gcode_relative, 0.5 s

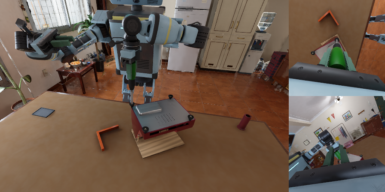R 549 -141 520, 2 99 10, 94 2 -34, 18. L 473 86 373, 1 -1 -100, -99 17 -1, 38. Base. Camera 1050 252 649, -82 -15 -55, -20 98 3

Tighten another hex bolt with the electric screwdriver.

T2 G91 G1 X-0.1 Y0.7 Z-2.7 A0.0 B0.0 C0.0 S0.0
